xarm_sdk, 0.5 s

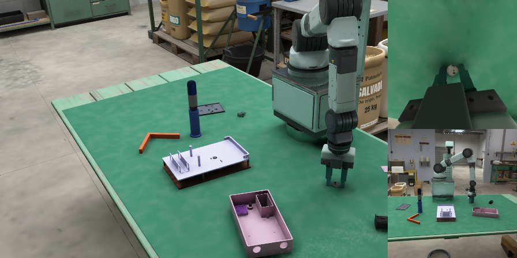R 177 320 12, 0 0 -100, 64 -77 0, 33. Camera 1069 1182 854, -38 -80 -46, -88 46 -8
arm.set_servo_cartesian([176.6, 319.9, 12.1, 180.0, -0.1, 39.4])
arm.set_gripper_position(299)

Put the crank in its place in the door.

arm.set_servo_cartesian([180.2, 317.0, 28.4, 180.0, -0.1, 38.9])
arm.set_gripper_position(211)
